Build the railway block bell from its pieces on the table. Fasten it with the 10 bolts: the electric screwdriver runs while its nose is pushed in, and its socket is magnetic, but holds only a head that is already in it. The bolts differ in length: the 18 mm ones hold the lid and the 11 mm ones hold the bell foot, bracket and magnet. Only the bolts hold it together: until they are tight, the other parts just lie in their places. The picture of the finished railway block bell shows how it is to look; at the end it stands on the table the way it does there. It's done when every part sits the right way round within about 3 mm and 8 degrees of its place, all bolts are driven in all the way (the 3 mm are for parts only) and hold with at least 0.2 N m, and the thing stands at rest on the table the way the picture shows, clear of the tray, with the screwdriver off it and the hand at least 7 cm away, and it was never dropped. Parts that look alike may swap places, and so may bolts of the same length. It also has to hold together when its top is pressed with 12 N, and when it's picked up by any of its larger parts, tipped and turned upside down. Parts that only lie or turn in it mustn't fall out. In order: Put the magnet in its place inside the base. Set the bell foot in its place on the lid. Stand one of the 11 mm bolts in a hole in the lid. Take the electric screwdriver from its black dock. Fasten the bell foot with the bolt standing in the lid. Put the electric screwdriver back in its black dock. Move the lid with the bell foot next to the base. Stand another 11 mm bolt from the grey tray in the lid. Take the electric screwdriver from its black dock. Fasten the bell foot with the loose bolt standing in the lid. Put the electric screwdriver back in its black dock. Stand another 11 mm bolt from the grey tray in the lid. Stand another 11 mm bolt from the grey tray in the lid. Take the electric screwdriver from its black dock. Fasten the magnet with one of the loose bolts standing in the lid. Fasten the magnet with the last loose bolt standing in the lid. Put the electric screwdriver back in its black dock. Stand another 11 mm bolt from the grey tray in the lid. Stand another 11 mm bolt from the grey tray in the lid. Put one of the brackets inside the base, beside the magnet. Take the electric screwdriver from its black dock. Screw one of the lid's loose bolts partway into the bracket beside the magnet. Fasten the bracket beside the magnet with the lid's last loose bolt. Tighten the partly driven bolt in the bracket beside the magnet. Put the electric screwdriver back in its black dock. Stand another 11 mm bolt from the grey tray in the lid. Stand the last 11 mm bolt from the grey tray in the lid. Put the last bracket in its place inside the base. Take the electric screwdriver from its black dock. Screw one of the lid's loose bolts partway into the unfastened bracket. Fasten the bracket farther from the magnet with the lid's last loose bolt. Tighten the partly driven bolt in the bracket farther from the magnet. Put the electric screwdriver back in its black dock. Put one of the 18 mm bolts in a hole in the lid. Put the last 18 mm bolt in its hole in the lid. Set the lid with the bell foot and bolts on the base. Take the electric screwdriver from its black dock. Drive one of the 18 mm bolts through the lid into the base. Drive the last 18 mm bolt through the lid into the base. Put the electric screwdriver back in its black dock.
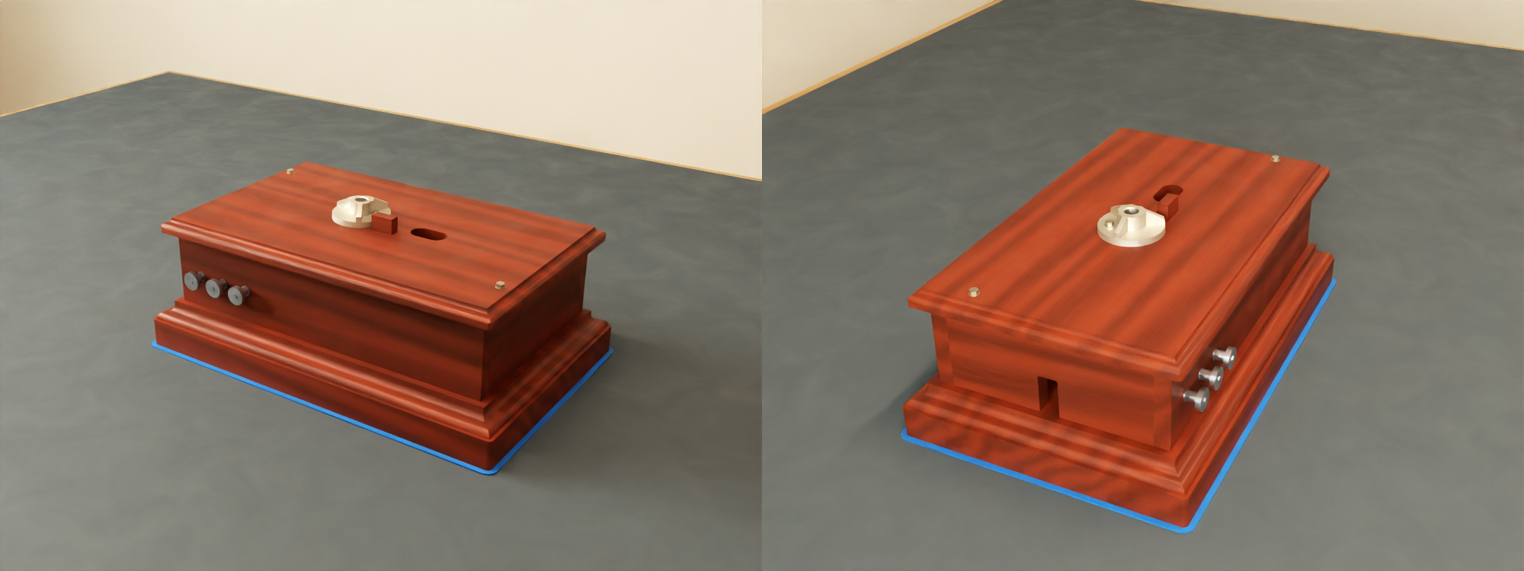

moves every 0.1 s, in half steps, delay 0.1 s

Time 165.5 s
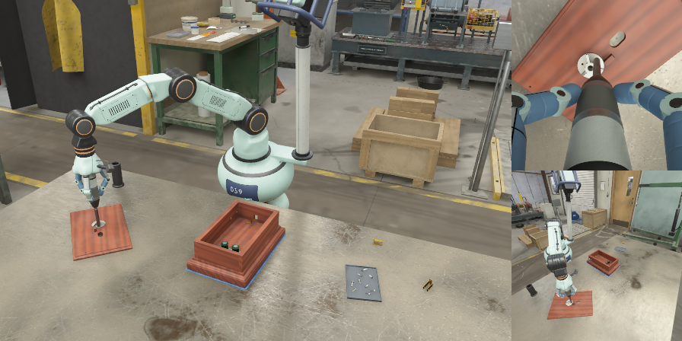C527 R368690581500600500420500439030t500476645i525509645m487512643e435611632

Ri471492487m512485491
R500518500i473489486m514487490
hold
Ri476487487
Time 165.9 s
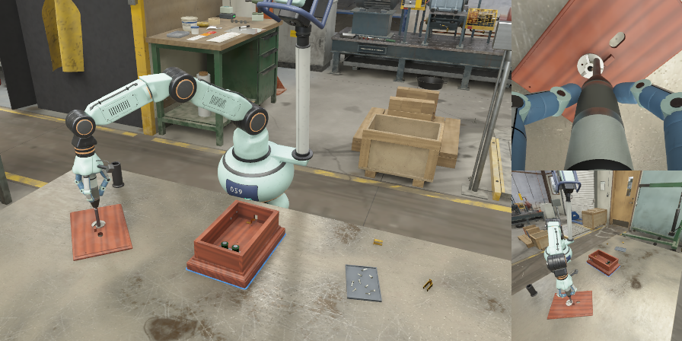C527 R368690580501600500420500440029t500476645i521513645m484510643e435611632

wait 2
Ri475488487
hold
Rm516487490
hold
